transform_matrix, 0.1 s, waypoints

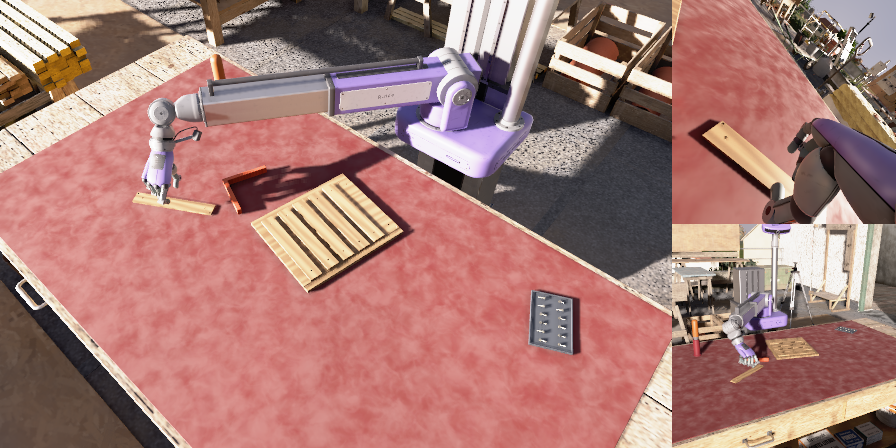R 761 -409 38, -4 -3 -100, 87 49 -5, 24, tips 16 18 107, 16 78 105, 7 36 87, -8 32 78, -18 32 71. Base. Camera 1207 560 1092, -48 -41 -77, -64 77 0
matrix: -0.492 0.870 -0.036 0.761 0.871 0.491 -0.031 -0.409 -0.009 -0.047 -0.999 0.038; gripper: 0.024; thumb: 0.016 0.018 0.107; index: 0.016 0.078 0.105; middle: 0.007 0.036 0.087; ring: -0.008 0.032 0.078; little: -0.018 0.032 0.071
base: 0.000 0.000 0.000

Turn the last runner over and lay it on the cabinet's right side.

matrix: -0.499 0.866 -0.035 0.759 0.866 0.498 -0.033 -0.413 -0.011 -0.046 -0.999 0.005; index: 0.017 0.079 0.105; ring: -0.008 0.032 0.077
base: 0.000 0.001 0.000
